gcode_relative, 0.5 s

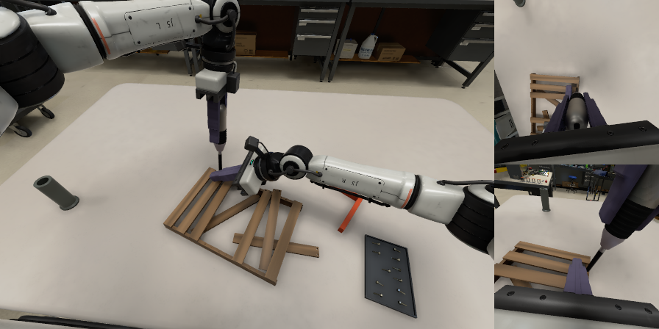R 504 143 47, 20 81 -56, 97 -24 0, 0. L 549 132 174, -10 10 -99, 99 -13 -12, 35. Base. Head 6 48. Camera 147 8 510, 67 7 -74, 11 -99 0

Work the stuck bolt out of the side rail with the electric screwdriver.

T2 G91 G1 X0.4 Y0.4 Z-0.1 A0.0 B0.0 C0.0 S26.0
